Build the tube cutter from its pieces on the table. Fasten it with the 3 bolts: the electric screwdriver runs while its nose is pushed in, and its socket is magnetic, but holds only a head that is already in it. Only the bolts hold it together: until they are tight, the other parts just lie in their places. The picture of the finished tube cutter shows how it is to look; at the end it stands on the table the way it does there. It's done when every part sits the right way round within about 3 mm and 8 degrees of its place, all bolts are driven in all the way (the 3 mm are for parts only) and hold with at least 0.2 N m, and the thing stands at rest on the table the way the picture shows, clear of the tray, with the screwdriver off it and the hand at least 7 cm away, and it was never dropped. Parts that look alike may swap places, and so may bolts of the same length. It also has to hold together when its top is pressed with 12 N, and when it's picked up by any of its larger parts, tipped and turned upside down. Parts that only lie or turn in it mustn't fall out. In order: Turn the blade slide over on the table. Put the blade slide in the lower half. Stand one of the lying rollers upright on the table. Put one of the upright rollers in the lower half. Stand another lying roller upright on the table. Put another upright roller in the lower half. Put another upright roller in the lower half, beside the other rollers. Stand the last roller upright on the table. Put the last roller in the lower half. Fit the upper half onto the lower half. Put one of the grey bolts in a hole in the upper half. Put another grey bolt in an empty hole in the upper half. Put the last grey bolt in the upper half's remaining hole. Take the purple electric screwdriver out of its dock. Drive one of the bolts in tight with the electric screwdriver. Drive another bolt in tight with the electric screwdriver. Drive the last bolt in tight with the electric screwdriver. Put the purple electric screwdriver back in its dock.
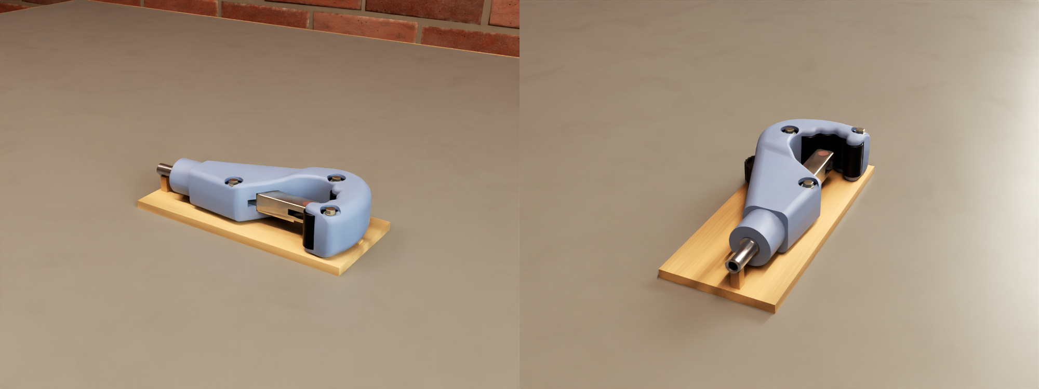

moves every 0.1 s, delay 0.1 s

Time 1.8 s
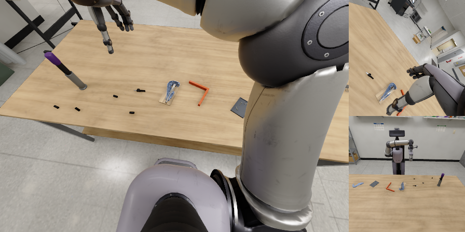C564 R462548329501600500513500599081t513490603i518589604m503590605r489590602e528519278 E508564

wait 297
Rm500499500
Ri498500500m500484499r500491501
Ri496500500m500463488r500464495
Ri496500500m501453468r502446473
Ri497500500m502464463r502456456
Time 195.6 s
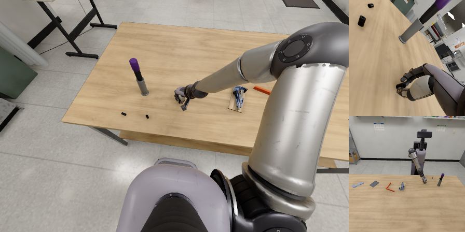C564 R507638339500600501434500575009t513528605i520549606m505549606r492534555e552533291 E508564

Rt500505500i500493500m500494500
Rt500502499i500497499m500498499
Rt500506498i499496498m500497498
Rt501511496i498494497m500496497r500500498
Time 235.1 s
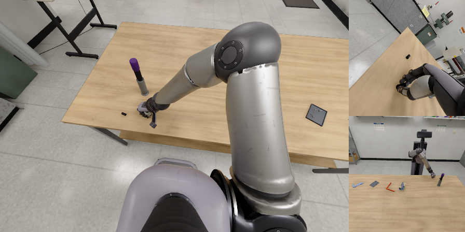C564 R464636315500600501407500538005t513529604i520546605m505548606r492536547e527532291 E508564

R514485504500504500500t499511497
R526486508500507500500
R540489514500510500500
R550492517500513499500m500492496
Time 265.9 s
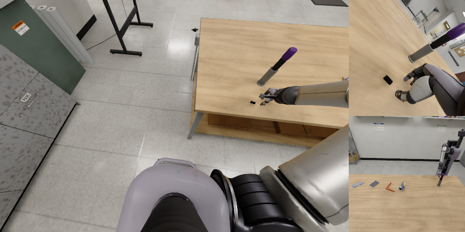C564 R617633335501600500542500591015t513520604i513559605m505537562r492534555e587533269 E508564

Rt502523492i503477492
Rt499496501i499504501m500500501r500500501
hold
Ri498513504
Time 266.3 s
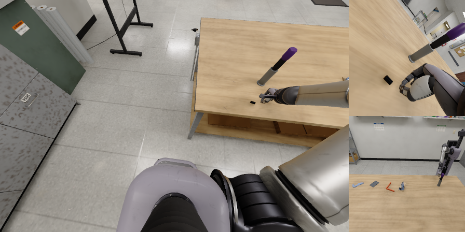C564 R617633335501600500542500591005t513527603i513552604m505537562r492534555e587533269 E508564

hold
hold
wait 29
R499499499500500499500
R498500500499500497500
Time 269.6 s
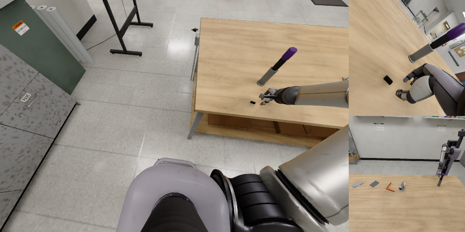C564 R617633335501600500542500591014t512521604i513557605m505537562r492534556e587533269 E508564

R496501501497500493500
R492502503494499487500e488498513
R489503504491499481500
R487504505489499477500e472499528
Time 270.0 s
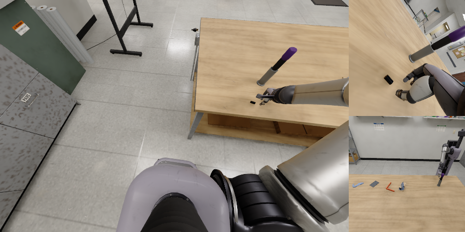C564 R615634336514599494541500591014t512521604i513557605m505537562r492534556e583533272 E508564

R486506506488500474500
R485506507487500472500
R485507506487500472500
R486507506487499472500
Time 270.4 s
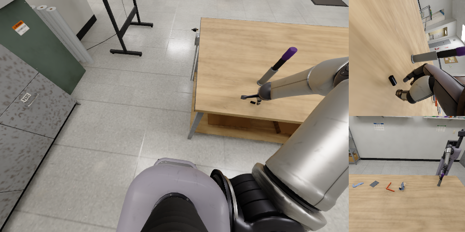C564 R612635337545587480541500591014t512521604i513557605m505537562r492534556e568534286 E508564

R487508506489499474500e459522532
R490508505491499479500
R492508503494500485500
R496507501496500492500
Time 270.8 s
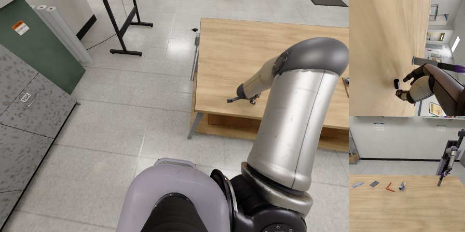C565 R609638339565571472540500592014t512521604i513557605m505537562r492534556e556542295 E508564

R498505500498500496500
hold
R499500500
hold
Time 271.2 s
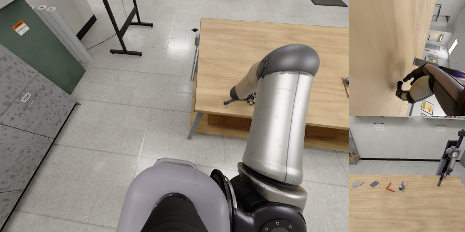C564 R609639339569566470540500592014t512521604i513557605m505537562r492534556e554544296 E508564

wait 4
R499499499
R499501498
R498502498
R499502498
R499502499
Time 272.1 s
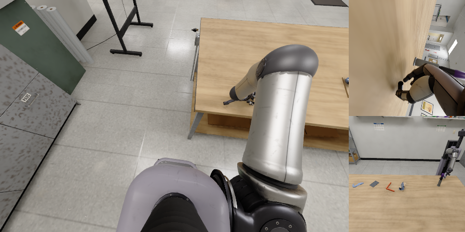C564 R609640339569566470540500592014t512521604i513557605m505537562r492534556e554545296 E508564

R499502499
R499503500
R499503500
R499499500
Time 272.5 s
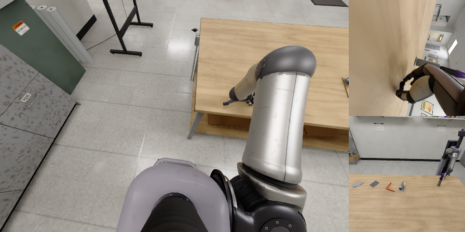C564 R609641339569566470540500592014t512521604i512557605m505537562r492534556e555546297 E508564

hold
Rt501500500
hold
R499499499i500501500
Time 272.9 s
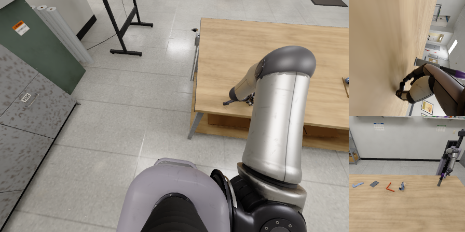C564 R609641339569566470540500592014t512521604i513558605m505537562r492534556e554545297 E508564

hold
hold
Ri500501500
R499500500
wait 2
Rt500504500i500496500
Rt500505500i500495500
R499501499t501505500
Rt501504500i501494500
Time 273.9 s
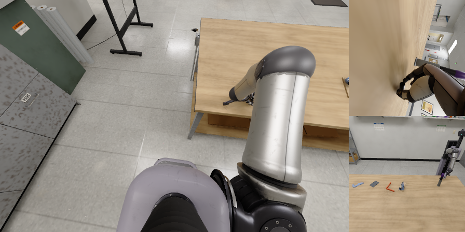C564 R609641339569566470540500592009t512525604i512556606m505537562r492534556e554545297 E508564

R499500499t501504500i501493500
Rt501504500i501492499
Rt500504500i501490499
Rt500504500i501490499
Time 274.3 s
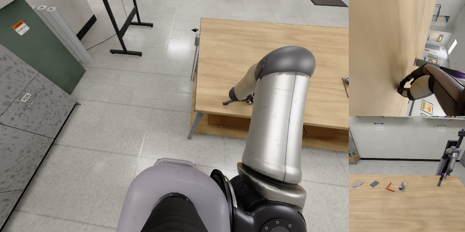C564 R609640339569566470540500592004t512528605i513552606m505537562r492534556e554545297 E508564

Rt500503500i501495499
Rt501504498i502492497
Rt501509497i502488496m500500497r500500497
Ri502488496
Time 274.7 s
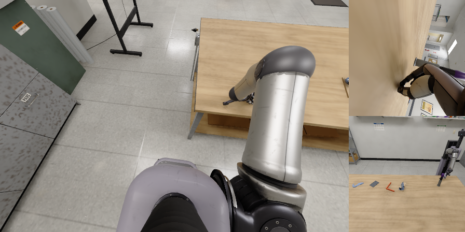C564 R609640339569566470540500592002t513529604i513551606m505537562r492534555e554545297 E508564

Ri502488496
Rm500500497r500500498
Rr500500498
Rm500500497r500500498
Rm500500497r500500498
